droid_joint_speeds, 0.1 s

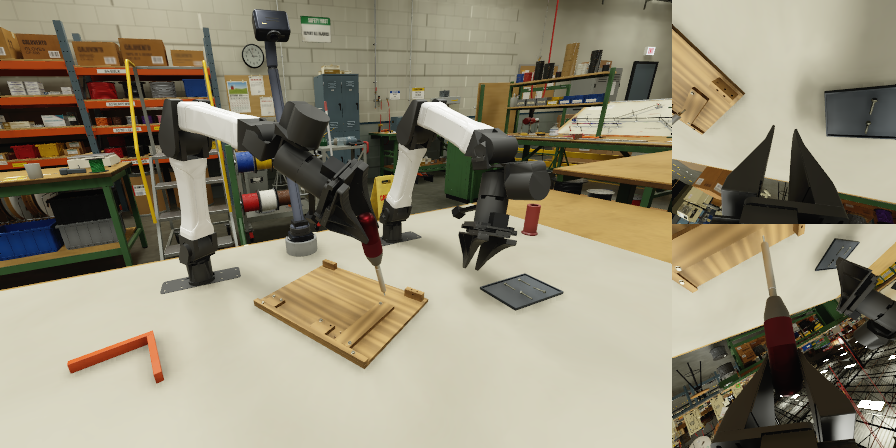R joints 34 8 95 19 80 19, 442 10 969, 60 61 -52, -49 79 37, 35. L joints -1 20 90 59 72 -24, 432 270 841, 20 -31 -93, 44 88 -20, 24. Camera 891 -222 1161, -88 34 -33, 38 93 -5

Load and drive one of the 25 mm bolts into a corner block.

[0.25, -0.43, 0.37, 0.26, 1.18, -0.17, 0.67, -0.39, 0.55, -0.58, 0.32, 0.46, 0.34, 0.68]
